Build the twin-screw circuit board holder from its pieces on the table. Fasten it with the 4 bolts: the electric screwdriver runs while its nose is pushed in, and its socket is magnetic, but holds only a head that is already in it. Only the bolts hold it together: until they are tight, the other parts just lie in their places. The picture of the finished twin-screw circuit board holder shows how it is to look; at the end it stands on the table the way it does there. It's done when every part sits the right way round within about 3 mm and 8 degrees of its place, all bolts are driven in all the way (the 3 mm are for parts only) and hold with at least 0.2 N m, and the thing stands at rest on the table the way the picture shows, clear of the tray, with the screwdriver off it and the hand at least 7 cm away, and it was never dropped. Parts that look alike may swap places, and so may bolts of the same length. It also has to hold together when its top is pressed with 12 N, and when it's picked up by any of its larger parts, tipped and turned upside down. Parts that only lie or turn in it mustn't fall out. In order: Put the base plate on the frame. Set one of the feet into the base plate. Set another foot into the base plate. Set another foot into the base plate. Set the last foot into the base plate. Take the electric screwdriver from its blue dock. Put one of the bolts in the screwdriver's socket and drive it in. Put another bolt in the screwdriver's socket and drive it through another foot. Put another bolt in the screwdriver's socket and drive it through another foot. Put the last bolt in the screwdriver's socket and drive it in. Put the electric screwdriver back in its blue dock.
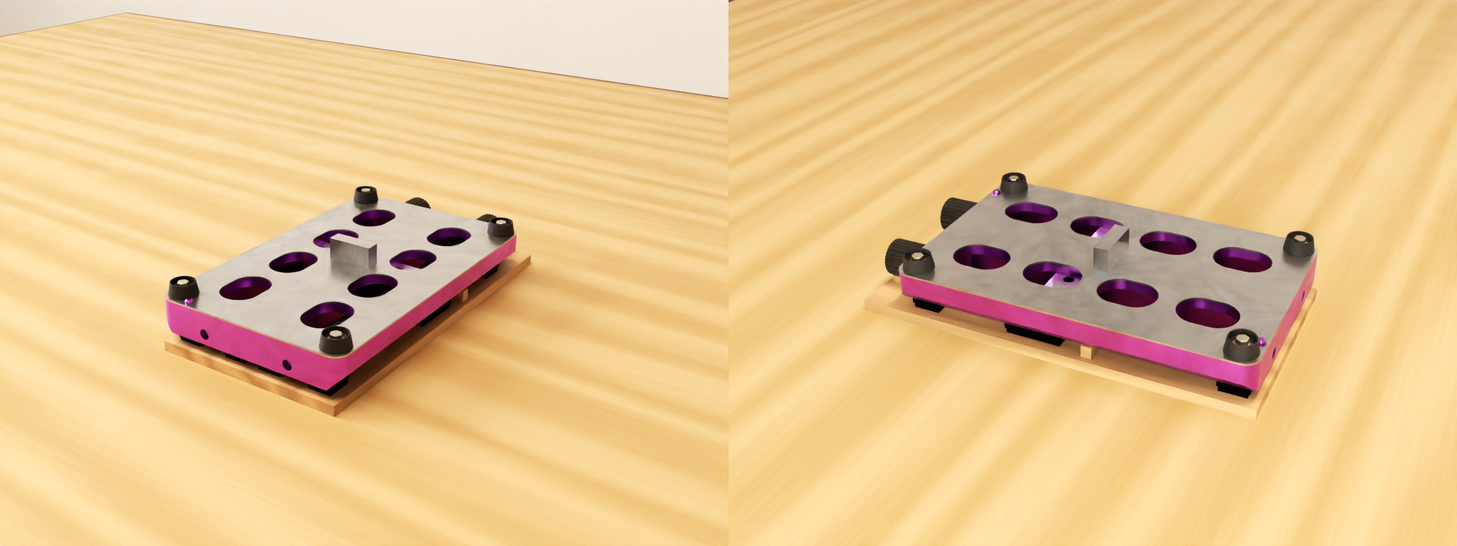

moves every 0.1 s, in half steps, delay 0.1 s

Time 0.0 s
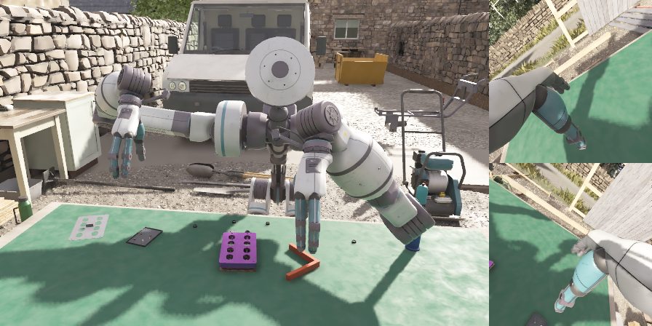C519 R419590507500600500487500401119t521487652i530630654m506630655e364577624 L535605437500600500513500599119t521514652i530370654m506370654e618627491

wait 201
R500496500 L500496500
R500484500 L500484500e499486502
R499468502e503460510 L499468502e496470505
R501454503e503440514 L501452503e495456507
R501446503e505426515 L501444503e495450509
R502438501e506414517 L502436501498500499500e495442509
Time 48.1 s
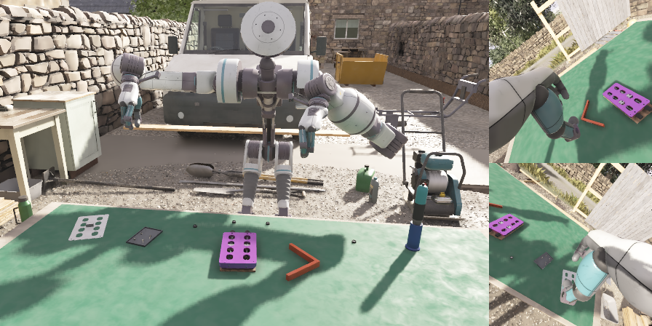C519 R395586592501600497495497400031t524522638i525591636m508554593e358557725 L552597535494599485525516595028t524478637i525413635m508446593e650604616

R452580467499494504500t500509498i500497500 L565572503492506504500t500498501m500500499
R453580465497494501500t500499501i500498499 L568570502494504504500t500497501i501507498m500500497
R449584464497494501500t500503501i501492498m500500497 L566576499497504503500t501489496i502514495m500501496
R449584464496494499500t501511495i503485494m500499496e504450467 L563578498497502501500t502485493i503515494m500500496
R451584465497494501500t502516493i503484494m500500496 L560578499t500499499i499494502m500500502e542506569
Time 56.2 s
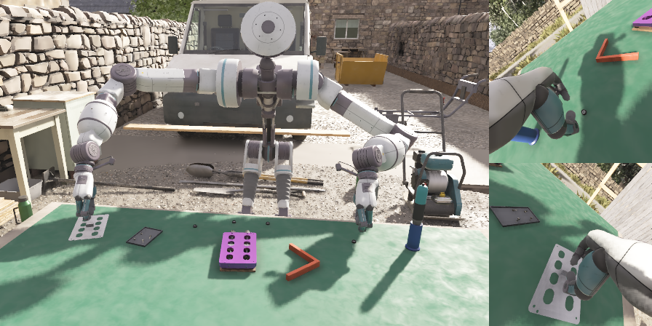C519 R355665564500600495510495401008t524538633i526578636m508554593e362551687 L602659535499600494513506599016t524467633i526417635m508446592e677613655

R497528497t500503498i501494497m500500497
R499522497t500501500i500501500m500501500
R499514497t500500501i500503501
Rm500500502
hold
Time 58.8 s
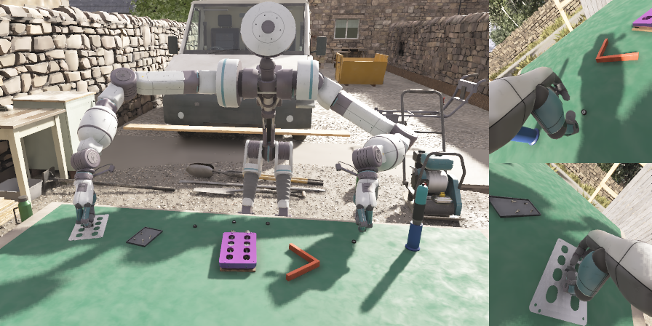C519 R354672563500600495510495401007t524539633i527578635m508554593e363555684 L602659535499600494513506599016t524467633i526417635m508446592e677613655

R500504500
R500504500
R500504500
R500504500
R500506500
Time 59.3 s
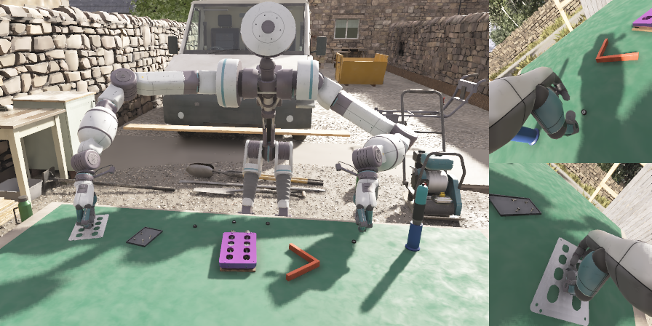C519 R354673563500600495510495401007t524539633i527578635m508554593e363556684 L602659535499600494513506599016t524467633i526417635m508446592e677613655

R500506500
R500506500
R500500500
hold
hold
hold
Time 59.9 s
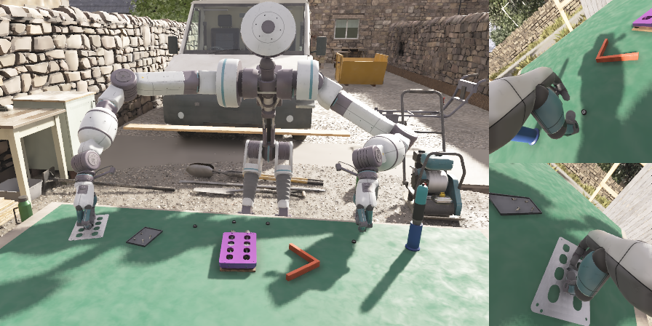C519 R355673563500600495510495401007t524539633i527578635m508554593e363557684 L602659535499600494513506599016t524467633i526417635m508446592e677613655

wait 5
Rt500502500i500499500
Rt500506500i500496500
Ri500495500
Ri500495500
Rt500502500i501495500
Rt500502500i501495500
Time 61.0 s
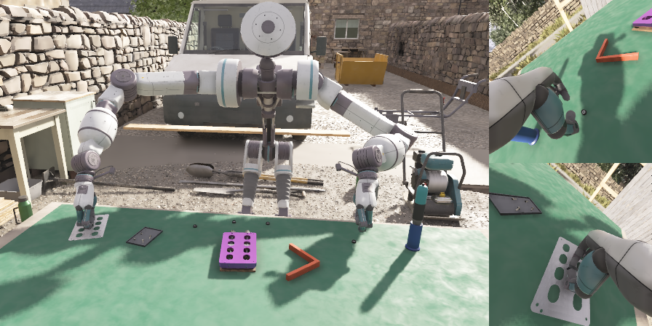C519 R355673563500600495510495401000t524544633i527573635m508554593e363557684 L602659535499600494513506599016t524467633i526417635m508446592e677613655

Rt500503500i500500499
Rt500504500i500501500
Rt500501499i500497499m500500499
Rt500503497i501492497m500500496
Rt501505496i502490495
Rt501507497i502492496m500500496
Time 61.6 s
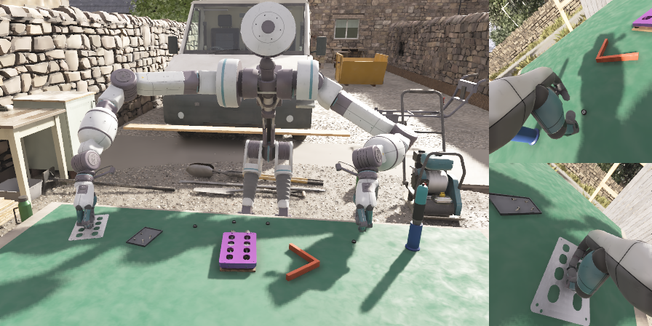C519 R355673563500600495510495401000t524547633i527571635m509554592e363557684 L602659535499600494513506599016t524467633i526417635m508446592e677613655

Rm500500496
Rm500500496
Ri501493497m500500496
Rm500500496
Rm500500496
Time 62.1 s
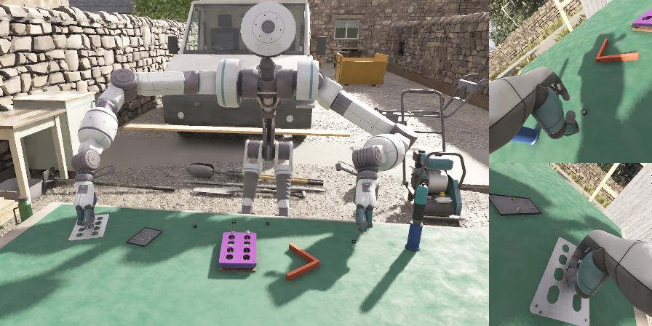C519 R355673563500600495510495401000t524547633i528568635m509554585e363556684 L602659535499600494513506599016t524467633i526417635m508446592e677613655

Rm500500496
Rm500501497
hold
Rm500501499
hold
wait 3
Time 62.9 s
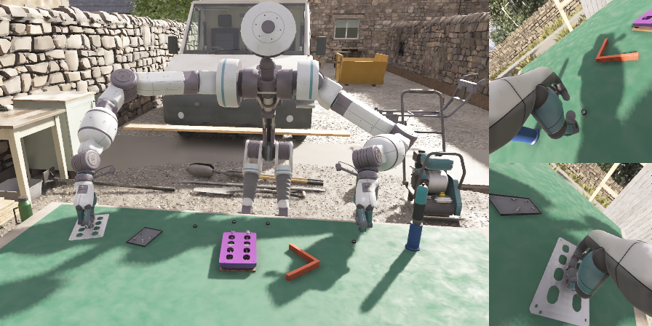C519 R355673563500600495510495401000t525547633i529568635m509556579e363556684 L602659535499600494513506599016t524467633i526417635m508446592e677613655

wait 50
Rt501507496
hold
hold
hold
hold
hold
hold
hold
hold
hold
hold
hold
hold
hold
hold
hold
hold
hold
hold
hold
hold
hold
hold
hold
hold
hold
hold
hold
hold
Rt502507497
hold
hold
hold
hold
hold
hold
hold
hold
hold
hold
hold
hold
hold
hold
hold
hold
hold
hold
hold
hold
hold
hold
hold
R500498500
R500488500
R500476500t502508496i501492496
R500458500
R500444500i500492496
R500434500
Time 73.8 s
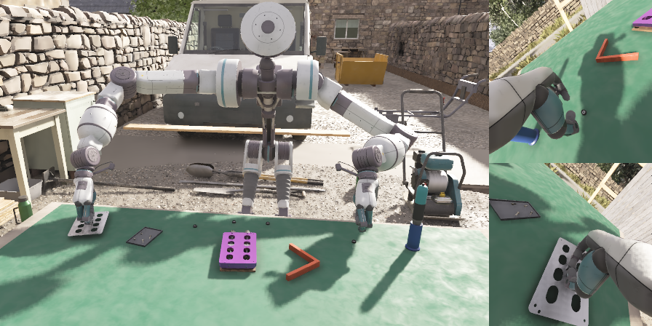C519 R354669563500600495510495401000t525547633i529568635m509556579e362554685 L602659535499600494513506599016t524467633i526417635m508446592e677613655

R505428508
R511426528501500498500
R518426549e484482582
R524430562
R527436566
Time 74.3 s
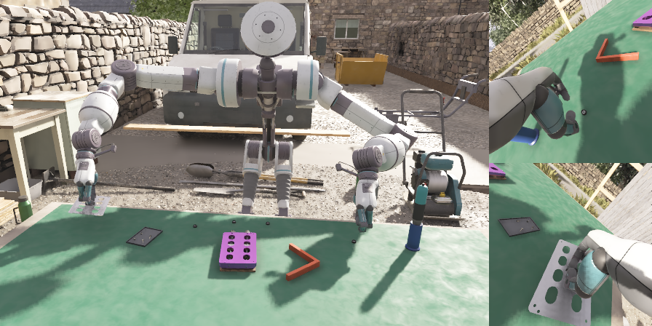C519 R357650570501600494510494401000t525546633i527568636m509556579e360547697 L602659535499600494513506599016t524467633i526417635m508446592e677613655

R525446563
R522456555
R518464548
R514472537
R508482524
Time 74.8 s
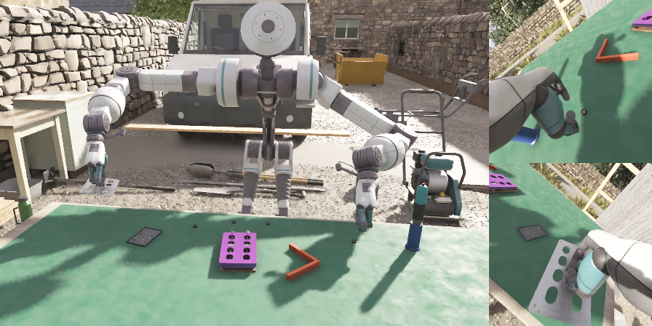C519 R363638584501600494510494401000t525546633i527568636m509556579e358555720 L602659535499600494513506599016t524467633i526417635m508446592e677612655

R504490512t501509496
R502496505
hold
hold
hold
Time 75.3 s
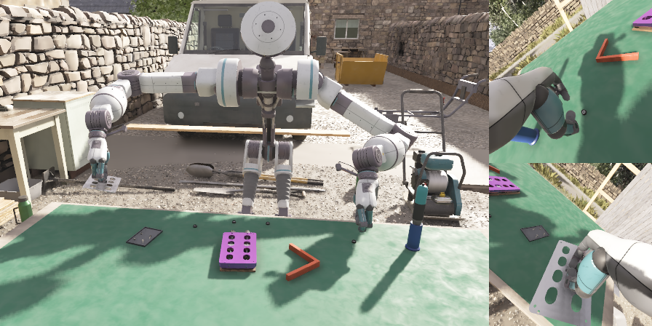C519 R363637586501600495510495401000t525547633i527568636m509556579e358559725 L602659535499600494513506599016t524467633i526417635m508446592e677612655

Ri502492495
hold
hold
Rt500508496
R500498500
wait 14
Ri501491495
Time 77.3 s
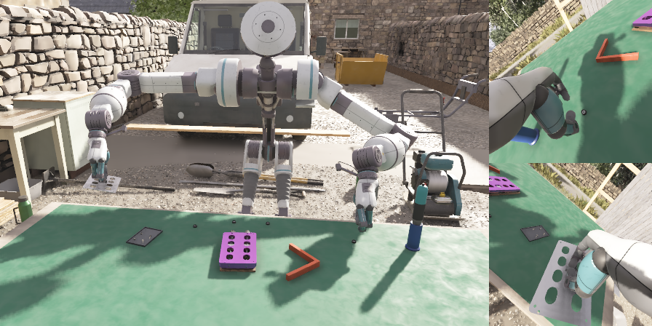C519 R363636586501600495510495401000t525547633i528568636m509556579e358559725 L602659535499600494513506599016t524467633i526417635m508446592e677612655

hold
hold
hold
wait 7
Rt500508496
hold
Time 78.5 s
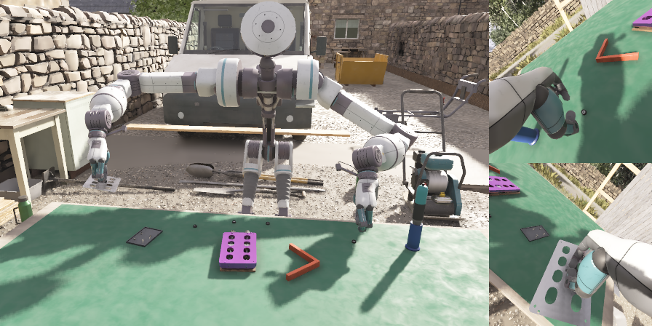C519 R363636586501600495510495401000t525547634i527568636m509556579e358559725 L602659535499600494513506599016t524467633i526417635m508446592e677612655

hold
hold
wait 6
Rt499508495
hold
hold
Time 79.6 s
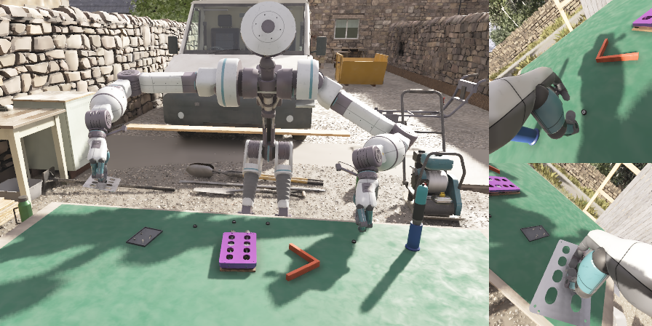C519 R363636586501600495510495401000t525547634i527568636m509556579e358559725 L602659535499600494513506599016t524467633i526417635m508446592e677612655

hold
hold
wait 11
Rt500508496
hold
hold
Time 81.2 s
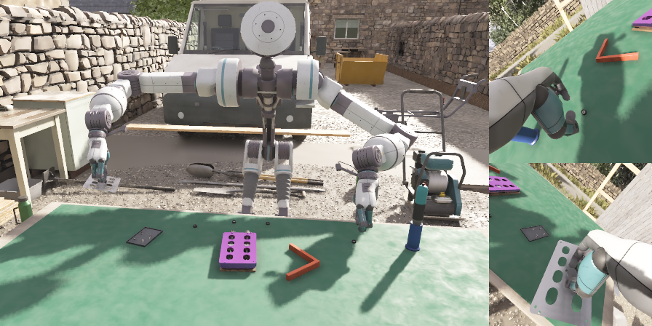C519 R363636586501600495510495401000t524547634i527568636m509556579e358559725 L602659535499600494513506599016t524467633i526417635m508446592e677612655

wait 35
Ri502491494
hold
hold
hold
hold
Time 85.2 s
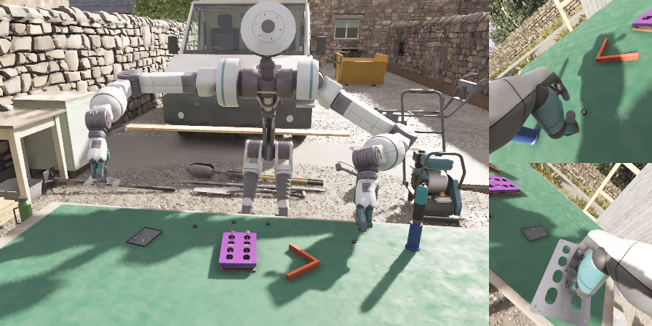C519 R363636586501600495510495401000t524546634i528568636m509556579e358559725 L602659535499600494513506599016t524467633i526417635m508446592e677612655

R499500502
R499498504
R498498506500502500500
R498498506e500518511
R497500507500502500500
R497500507500502500500
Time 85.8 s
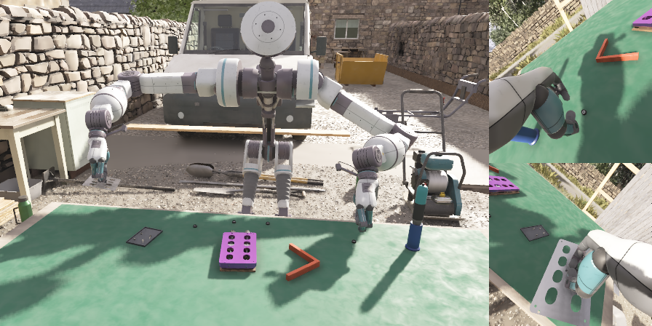C519 R363636587501600495509495401000t524546634i528568636m509556579e358561727 L602659535499600494513506599016t524467633i526417635m508446592e677612655

R498496506500504500500
R499500508500504500500e503524514
R501500509500504500500
R503502510500504500500e504538517
R504500508499504502500e505538515
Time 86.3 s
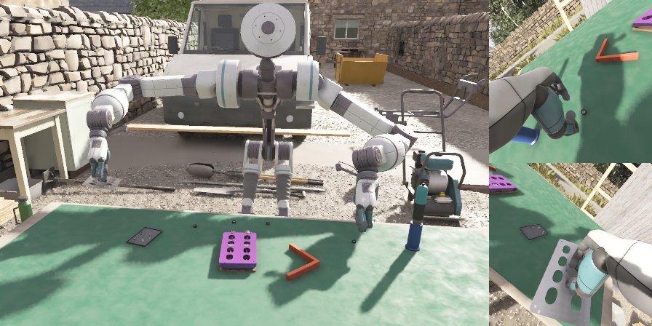C519 R363637589501600495507495400000t524546634i528568635m509556579e358566730 L602660535499600494513506599016t524467633i526417635m508446592e677613655

R506504507500504500500e506544513
R509504504500504500500i502492495e507544509
R512506502500504500500e509548505
R518504496500504500500e508548501
R524506492500504500500e508544495
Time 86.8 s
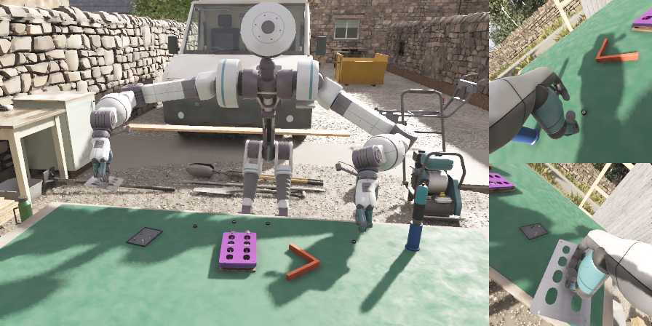C519 R364637590501600494503494400000t524546634i528567635m509556579e360577733 L602659535499600494513506599016t524467633i526417635m508446592e677613655

R530502488500504500500e507538488
R532498482500504500500e506530485
R532502482t500508495e503528480
R534496478e504528478
R534494478e505526476
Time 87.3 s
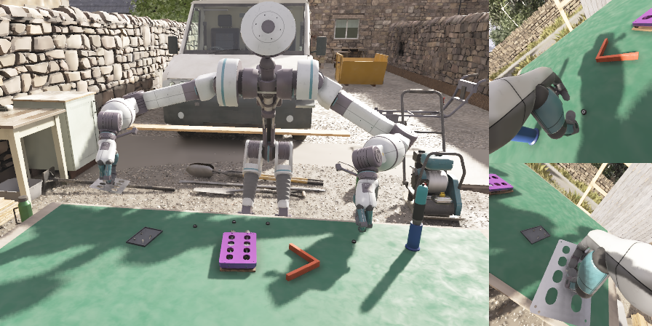C519 R371638587501600495500495400000t524546634i529567635m509556579e362586730 L602659535499600494513506599016t524467633i526416635m508446592e677613655

R534492477
R533492476500502500500e506528472
R533490474
R536488473
R536486473
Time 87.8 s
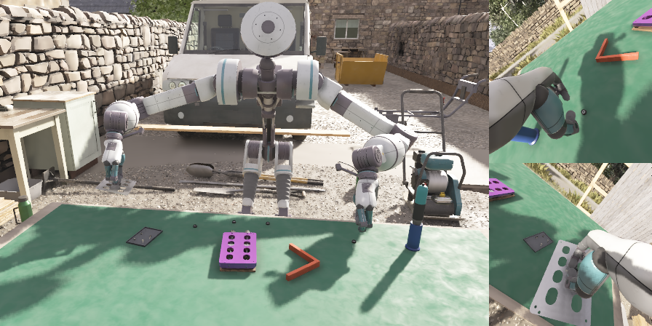C519 R379637582500600495499495400000t524546634i529567635m509556579e363593723 L602660535499600494513506599016t524467633i526416635m508446592e677613655

R535486475
R533484474
R533482474e506514466
R533482474
R530482477
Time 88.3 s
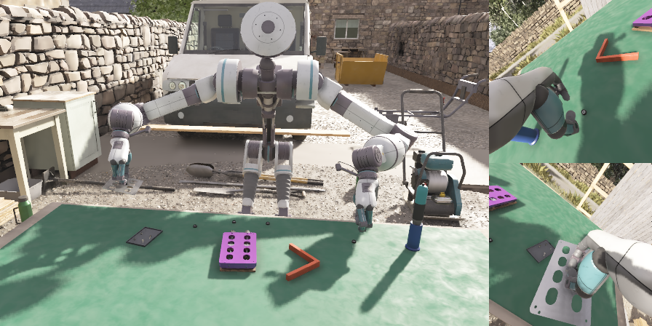C519 R388634574501600495499495400000t524546634i529567635m509556579e365599714 L602659535499600494513506599016t524467633i526416635m508446592e677613655

R529484479500498500500e507512471
R527484480
R522484481
R521488484e504506478
R518488487
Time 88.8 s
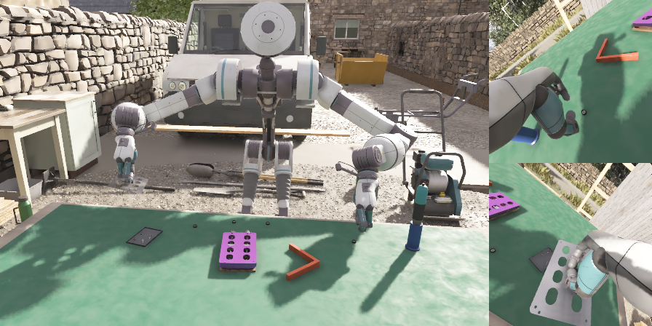C519 R395630569500600495500495400000t524546634i529567635m509556579e367602706 L602659535499600494513506599016t524467633i526416635m508446592e677613655

R514488492t501509495
R509490493
R506494496
R503498497
hold
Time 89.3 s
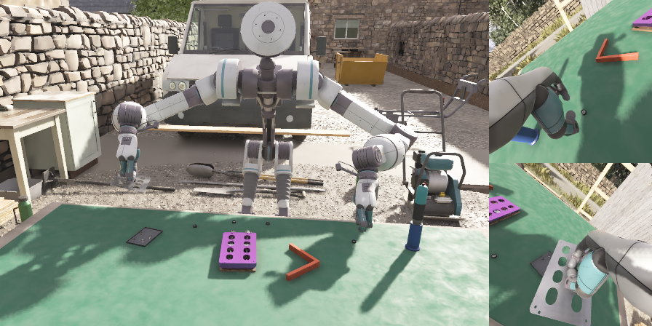C519 R398627567500600495500495400000t524547634i529567635m509556579e367603702 L602659535499600494513506599016t524467633i526416635m508446592e677613655

Ri501493496
hold
hold
hold
hold
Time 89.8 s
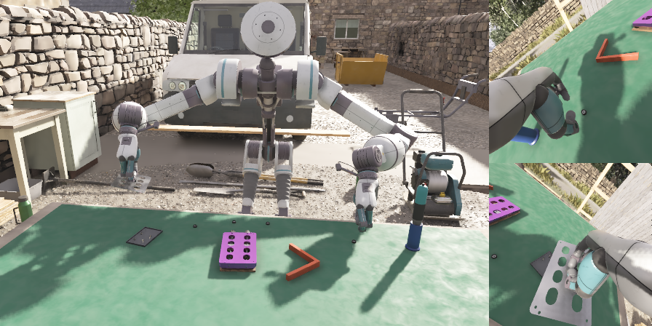C519 R398627567501600495500495400000t524547633i529568635m509556579e367603702 L602659535499600494513506599016t524467633i526416635m508446592e677613655

hold
hold
hold
hold
hold
hold
Ri500493496
hold
hold
Rt502509495
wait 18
Rt503509495
hold
hold
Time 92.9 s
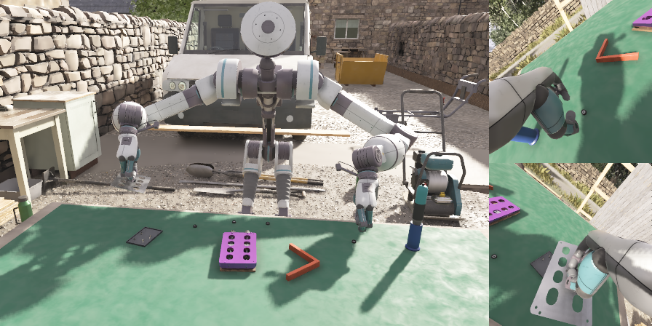C519 R398627567501600495500495400000t523547633i528568635m509556579e368603702 L602659535499600494513506599016t524467633i526416635m508446592e677613655

hold
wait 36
Ri501493497
hold
hold
Rt503509495
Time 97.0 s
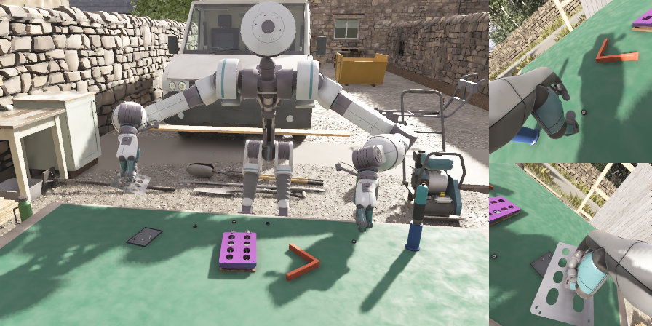C519 R398627567501600495500495400000t523547633i527568636m509556579e368603702 L602659535499600494513506599016t524467633i526416635m508446592e677613655

Ri502492495
hold
hold
hold
hold
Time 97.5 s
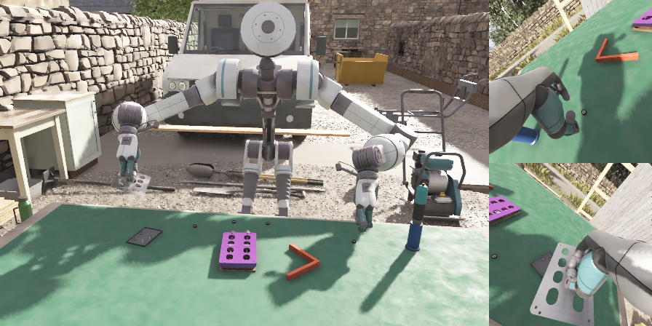C519 R398627567501600495500495400000t524547633i528568636m509556579e368603702 L602659535499600494513506599016t524467633i526416635m508446592e677613655

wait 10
R503498499
R508500496
R514504490
R523508485502498501500
R530512482503498503500
R540512479505498504500
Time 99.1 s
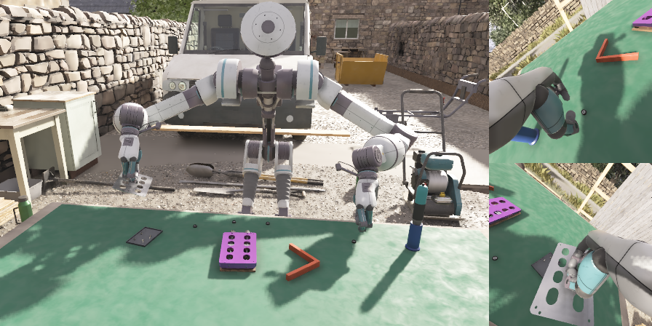C519 R401628565500600495500495400000t524547633i528568636m509556579e369605700 L602659535499600494513506599016t524467633i526416635m508446592e677613655

R548514473505498504500
R558514466507498503500
R566518461507498503500
R573518453508498501500
R578520450508500501500
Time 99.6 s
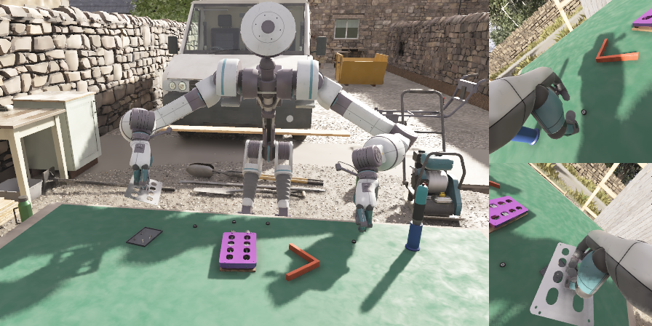C519 R413632558498600501502501400000t524547633i528568636m509556579e375612686 L602659535499600494513506599016t524467633i526416635m508446592e677613655

R581520449506500500500
R585520451504502500500
R584518453505502498500
R584516453504504495500e552518434
R582516452503504493500
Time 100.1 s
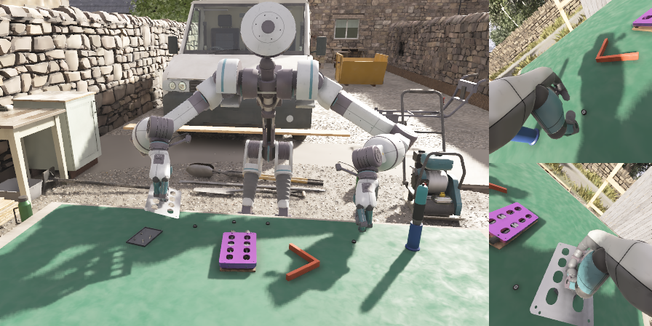C519 R433637546499600507501507400000t524547633i528568636m509556579e388619666 L602659535499600494513506599016t524467633i526416635m508446592e677613655

R582516452501504492500
R581520454499504491500
R579524455498506489500
R579524455497508486500
R577524454495508485500
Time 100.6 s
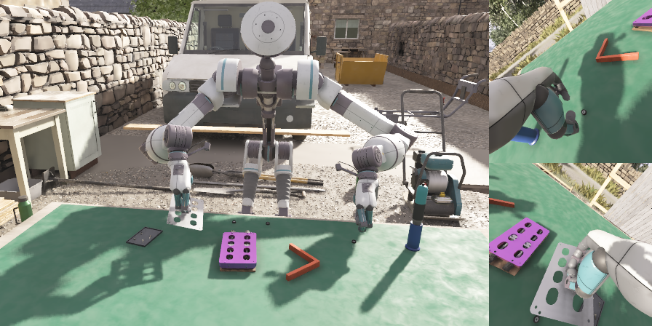C519 R454643534507599508498509400000t524547633i528568636m509556579e402624652 L602659535499600494513506599016t524467633i526416635m508446592e677613655

R577528454495508485500
R572532456495508485500
R567534463495508485500e545526483
R555534472494508487500
R544534480493508489500t502508496
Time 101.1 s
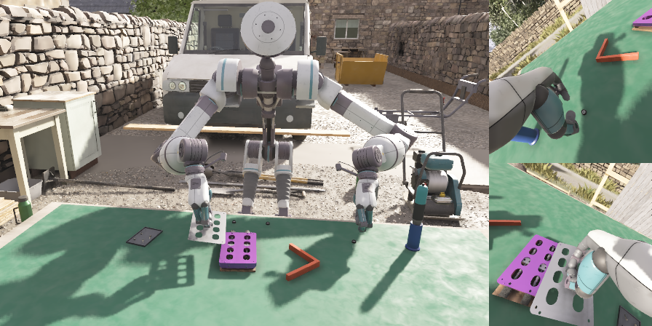C519 R473650522520598505492507401000t524547633i528568636m509556579e417631645 L602659535499600494513506599016t524467633i526416635m508446592e677613655

R532528484495506490500
R516522491
R508512495497500497500
hold
R502500501498500499500
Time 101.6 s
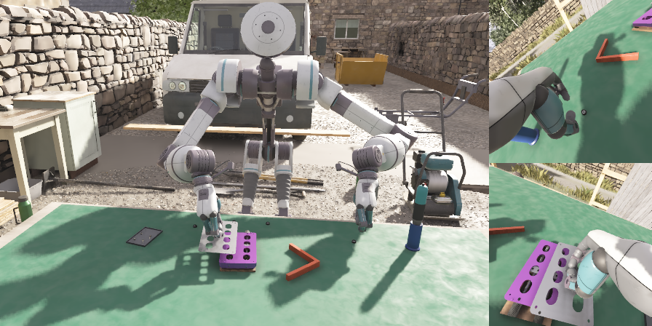C519 R480656519527596501489505401000t524547633i528568636m509556579e422635645 L602659535499600494513506599016t524467633i526416635m508446592e677613655

hold
hold
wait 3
Ri501492495
hold
hold
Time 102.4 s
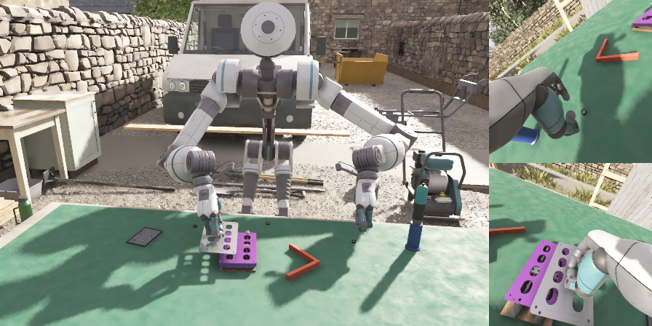C519 R481656519527596501489504401000t524547633i528568636m509556579e422635645 L602659535499600494513506599016t524467633i526416635m508446592e677613655

hold
hold
hold
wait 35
Ri502491494
hold
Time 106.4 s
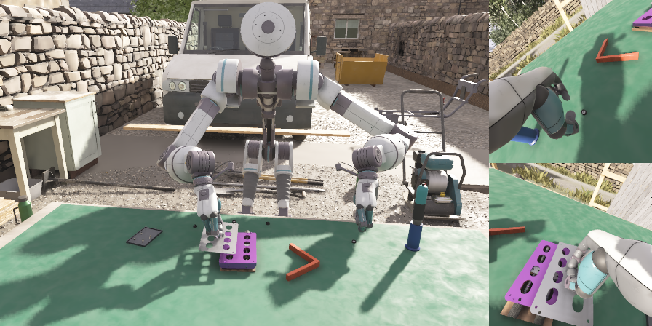C519 R481656519527596501489504401000t524547633i528568636m509556579e422635645 L602659535499600494513506599016t524467633i526416635m508446592e677613655

hold
hold
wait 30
Rt501508496
hold
hold
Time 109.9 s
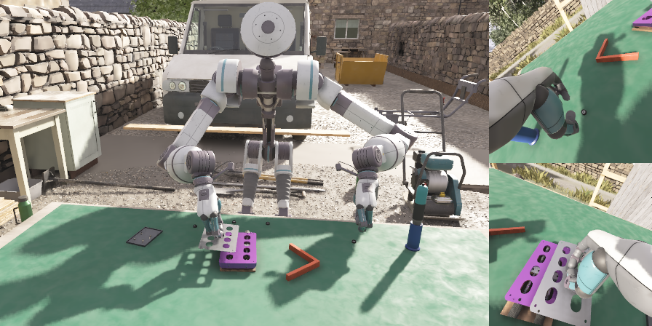C519 R481656519527596501489504401000t525547633i529568636m509556579e422635645 L602659535499600494513506599016t524467633i526416635m508446592e677613655

hold
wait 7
R507502498
R514504497
R527506495
R534508496500498500500
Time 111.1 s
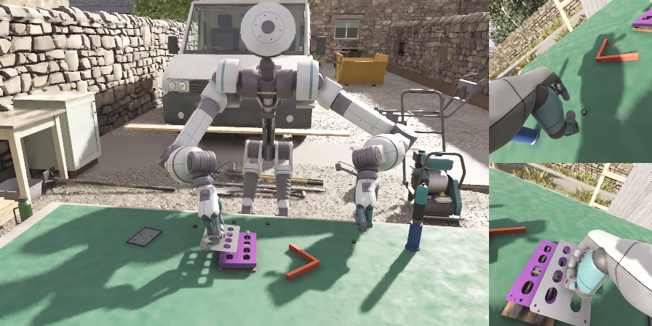C519 R482657518527596501489504401000t525546633i529568635m509556579e423636645 L602659535499600494513506599016t524467633i526416635m508446592e677613655

R541512494
R543514495501498498500
R541512494
R534512496499498497500
R527508495
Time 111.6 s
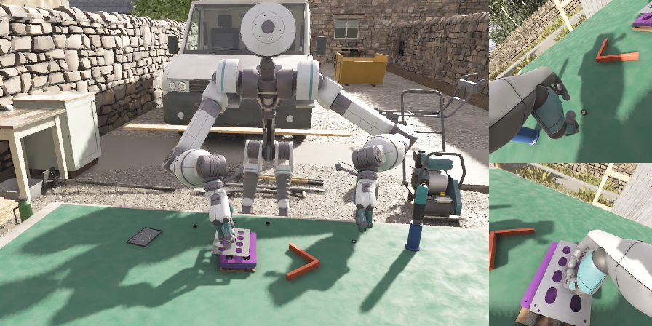C519 R491660517528596502490505401000t525546633i529568635m509556579e429637642 L602659535499600494513506599016t524467633i526416635m508446592e677613655

R518508496
R512504496
R507504498
Ri500492495
hold
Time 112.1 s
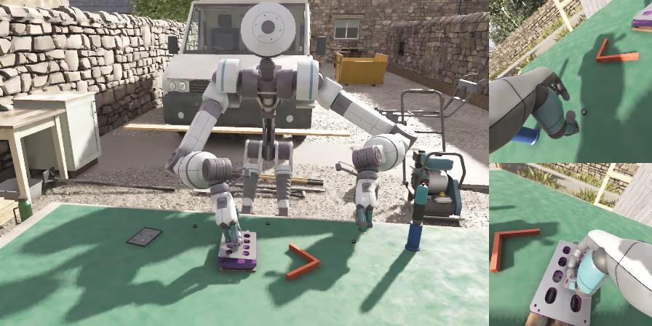C519 R496662516528596501491504400000t525546633i529568635m509556579e432638641 L602659535499600494513506599016t524467633i526416635m508446592e677613655

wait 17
R500500500
hold
R500502500500498500500
R500502500
R501504498502498501500
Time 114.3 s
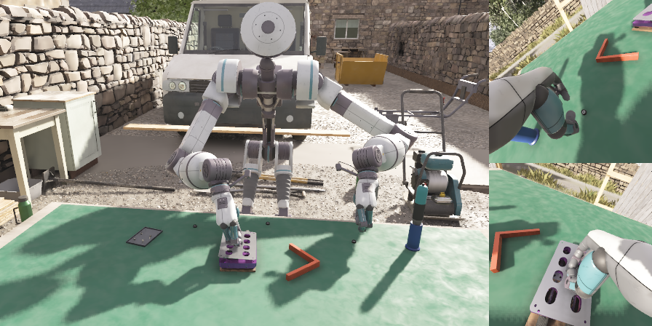C519 R496662516528596501491504400000t524546634i527568635m509556579e432638641 L602659535499600494513506599016t524467633i526416635m508446592e677613655

R501504498502498501500
hold
R499502502
R499502502
hold
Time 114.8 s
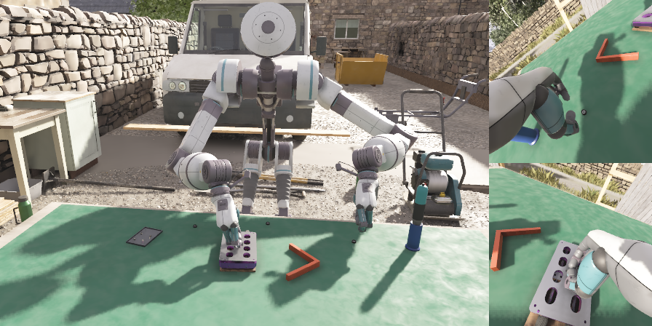C519 R496663516528596503493505400000t524546634i527568635m509556579e432638641 L602659535499600494513506599016t524467633i526416635m508446592e677613655

R500502500
R500502500
R500504500
hold
R500504500
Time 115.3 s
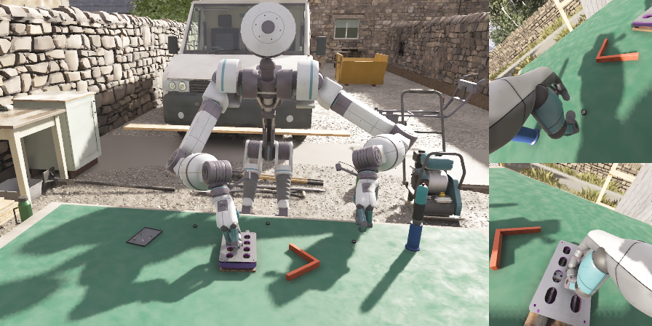C519 R496664516528596503493505400000t524546634i527568635m509556579e432638641 L602659535499600494513506599016t524467633i526416635m508446592e677613655

hold
R500504500
R500504500
R502506501t501509496i502492496
R500500500
